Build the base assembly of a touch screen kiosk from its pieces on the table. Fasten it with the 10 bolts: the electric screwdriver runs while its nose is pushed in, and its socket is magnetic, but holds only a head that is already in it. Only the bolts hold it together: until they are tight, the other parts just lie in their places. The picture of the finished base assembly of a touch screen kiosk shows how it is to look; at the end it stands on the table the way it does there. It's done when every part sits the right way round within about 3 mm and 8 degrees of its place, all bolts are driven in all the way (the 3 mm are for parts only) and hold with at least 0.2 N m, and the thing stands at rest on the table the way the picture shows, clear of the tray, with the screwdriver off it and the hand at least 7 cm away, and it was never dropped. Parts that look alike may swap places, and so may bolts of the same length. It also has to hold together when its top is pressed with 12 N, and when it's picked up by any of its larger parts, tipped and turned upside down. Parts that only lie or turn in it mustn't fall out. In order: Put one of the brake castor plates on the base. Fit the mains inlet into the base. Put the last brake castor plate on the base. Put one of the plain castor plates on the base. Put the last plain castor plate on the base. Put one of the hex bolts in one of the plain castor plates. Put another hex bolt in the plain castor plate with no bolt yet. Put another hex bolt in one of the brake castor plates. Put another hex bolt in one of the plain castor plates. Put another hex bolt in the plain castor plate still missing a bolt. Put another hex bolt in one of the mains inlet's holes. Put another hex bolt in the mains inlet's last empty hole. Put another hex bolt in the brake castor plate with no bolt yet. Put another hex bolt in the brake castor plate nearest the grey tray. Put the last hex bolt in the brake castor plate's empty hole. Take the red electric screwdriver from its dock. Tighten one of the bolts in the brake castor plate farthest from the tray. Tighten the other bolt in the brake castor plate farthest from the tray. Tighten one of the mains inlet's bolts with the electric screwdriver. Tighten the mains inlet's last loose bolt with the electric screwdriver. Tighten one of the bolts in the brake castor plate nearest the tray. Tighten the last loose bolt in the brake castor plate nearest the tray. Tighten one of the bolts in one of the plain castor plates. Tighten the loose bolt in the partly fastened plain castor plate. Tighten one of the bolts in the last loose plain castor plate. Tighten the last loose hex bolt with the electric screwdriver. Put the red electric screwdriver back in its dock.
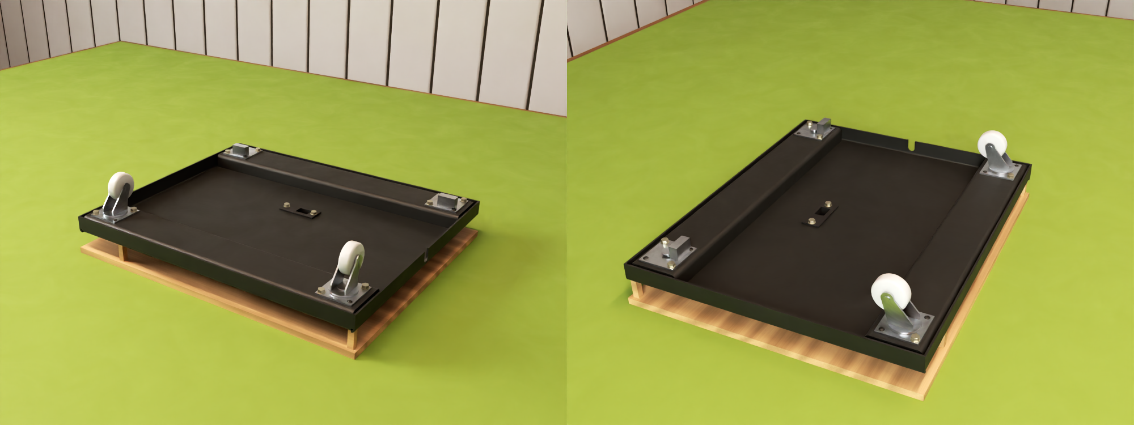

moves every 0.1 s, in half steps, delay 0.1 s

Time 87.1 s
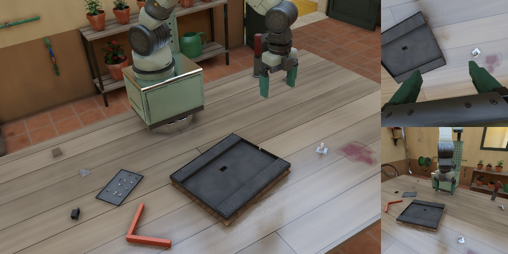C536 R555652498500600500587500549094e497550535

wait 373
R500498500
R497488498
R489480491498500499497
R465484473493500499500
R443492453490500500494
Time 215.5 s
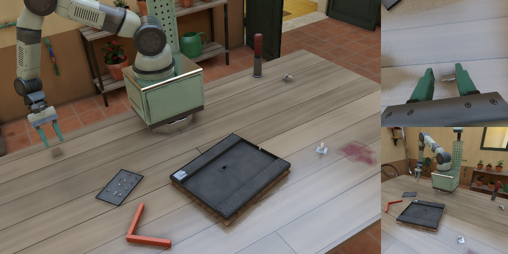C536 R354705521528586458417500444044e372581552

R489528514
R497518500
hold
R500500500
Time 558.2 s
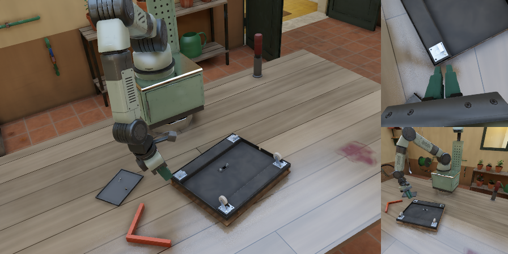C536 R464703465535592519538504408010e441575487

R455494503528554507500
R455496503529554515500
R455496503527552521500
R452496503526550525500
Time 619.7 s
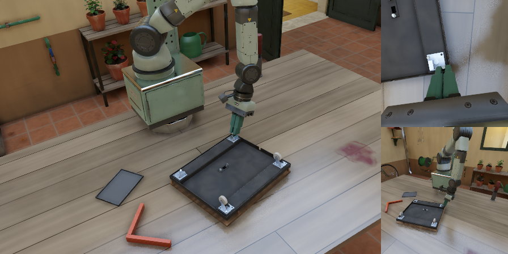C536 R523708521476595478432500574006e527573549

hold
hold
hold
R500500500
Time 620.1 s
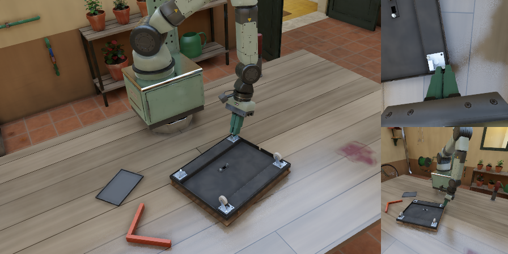C536 R523708521476595478432500574006e527573549

R500496500
hold
hold
hold
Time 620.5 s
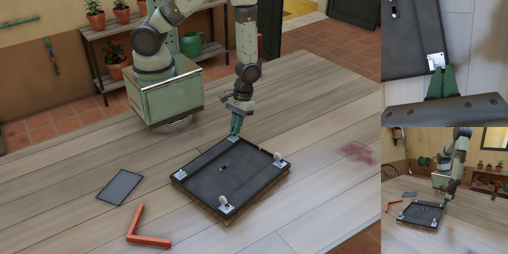C536 R523707521477595479432500574006e526572549

hold
hold
hold
hold
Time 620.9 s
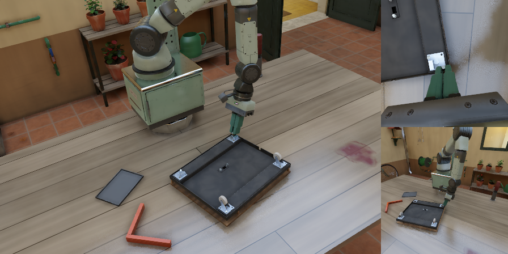C536 R523707521477595479432500574006e527572549

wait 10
R500502500
R500504500
R500506500
hold
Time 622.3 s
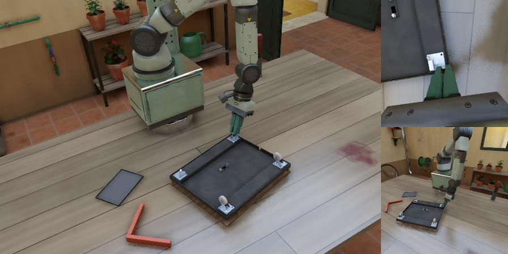C536 R523708521477595479432500574006e527573549

R500502500
hold
hold
hold
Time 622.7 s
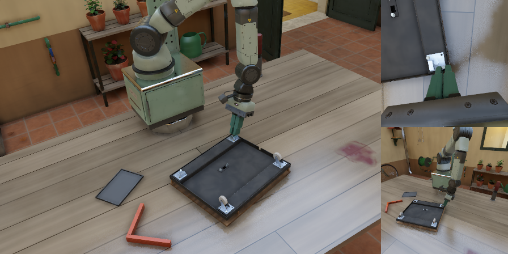C536 R523708521477595479432500574006e527573549

Re496498489
hold
hold
R500504500500500500515
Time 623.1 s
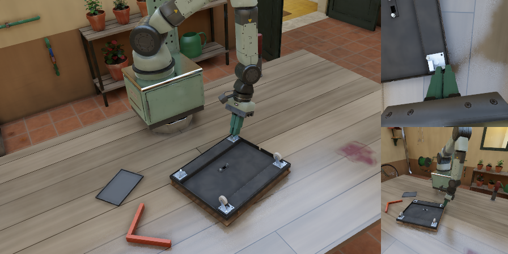C536 R523708521477595479432500574006e527573548

R500504500500500500504
hold
hold
hold
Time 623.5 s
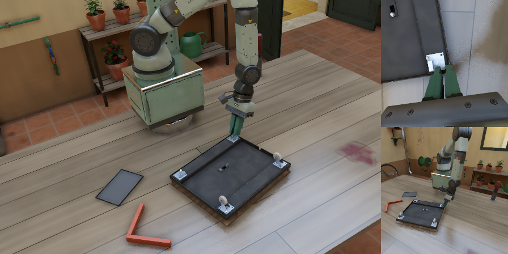C536 R523709521477595479432500574010e527573548

hold
hold
hold
hold
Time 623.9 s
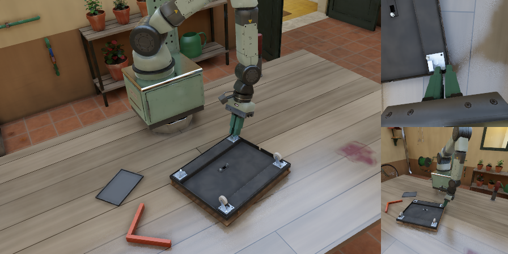C536 R523709521477595479432500574010e527573548

hold
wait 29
R503490505
R509478512502498501503
R521464529504490501500
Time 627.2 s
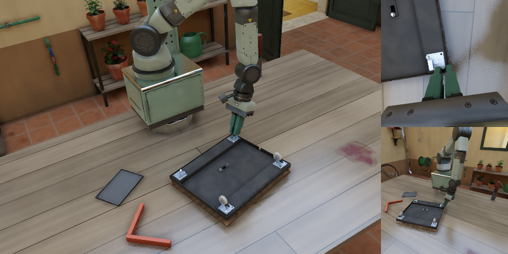C536 R524707522477595479432500573010e526571548

R533452546507482501507
R542442563510474500500
R546440571512470501504
R548442578513470500500
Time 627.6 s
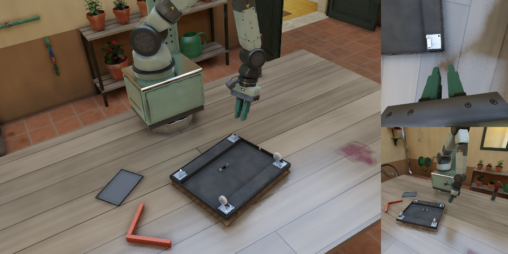C536 R532695534480596481420495560021e518562550

R548444581513470500505
R549446584513468500500
R546450584511468499504
R542456586510468500500
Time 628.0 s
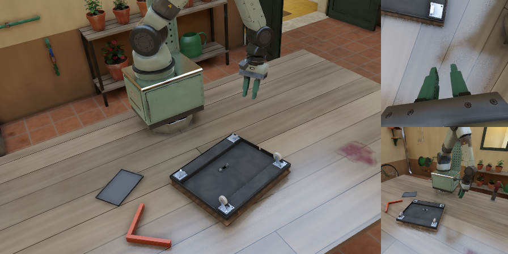C536 R542684551484598485409491540030e512555553

R541460590510468500503
R538464588511470499500
R535464591510470497504
R533464594510470497500
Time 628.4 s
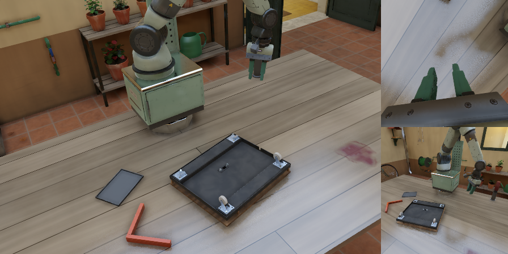C536 R550676568487599488403490520037e511554556

R532468596508472499504
R533468597507472498500
R530468592507474498503
R528468598508472496500
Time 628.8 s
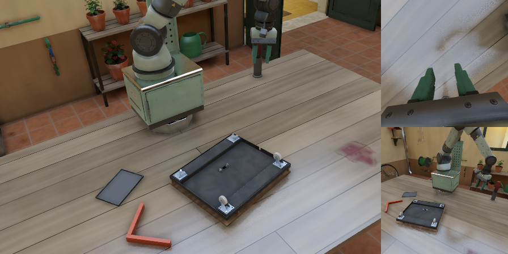C536 R558668591492599492400491496044e512555563

R524472600508474496503
R521476603507474498500
R520480602505476497503
R516482604505476497500
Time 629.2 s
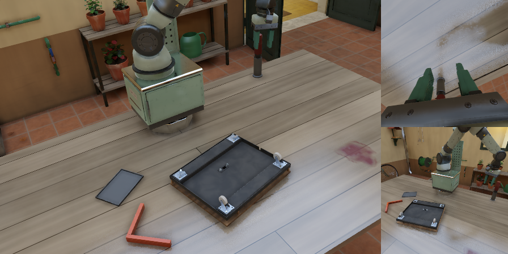C536 R562663609494600495402493479050e514557568

R510482604505476497503
R503482609505476497500
R499486606505478497500
R500492601505480497500
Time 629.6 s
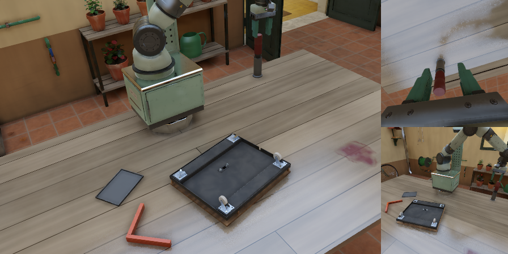C536 R564659635498600498408497461053e518563580

R500500591504482495503
R499510563502486497500
R499516534
R501514511501498498500
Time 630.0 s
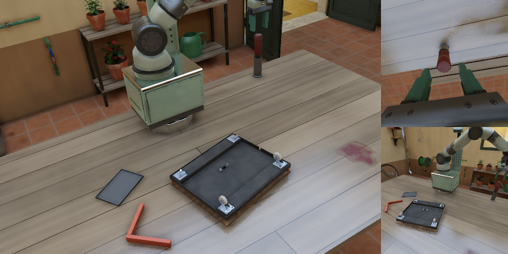C536 R563661649500600499412499452056e520568589

hold
hold
hold
hold
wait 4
